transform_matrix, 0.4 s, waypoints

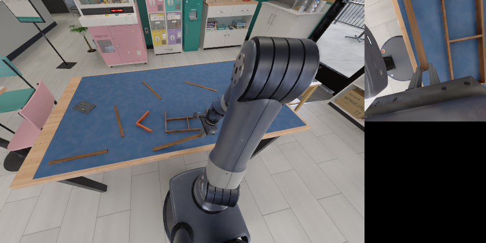R 345 -48 79, 0 25 -97, 100 0 0, 19. Base. Camera 13 138 687, 59 -12 -80, -20 -98 0
matrix: -0.004 1.000 -0.004 0.345 0.968 0.005 0.250 -0.048 0.250 -0.003 -0.968 0.079; gripper: 0.019
base: 0.000 0.000 0.000

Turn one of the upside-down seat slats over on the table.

matrix: -0.004 1.000 -0.004 0.345 1.000 0.004 0.010 -0.053 0.010 -0.004 -1.000 0.028; gripper: 0.014
